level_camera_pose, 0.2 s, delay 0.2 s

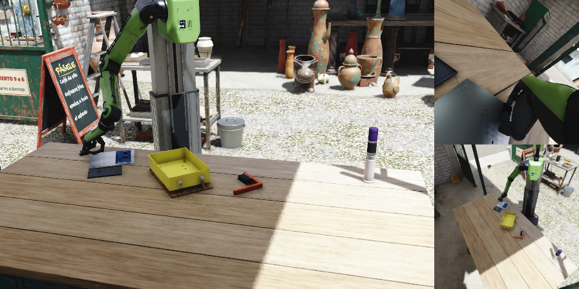R -615 809 1983, -2 100 8, -99 -1 -17, 8, tips 18 31 107, 18 61 108, 7 45 63, -10 43 56. Base. Camera 1590, -1 37 93, 100 3 0
R346702746498600508401499483008t500500500i500500500m500500500r500500500 B500500500

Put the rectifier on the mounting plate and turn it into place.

R346704745498600508401500483000t500508496i502490494
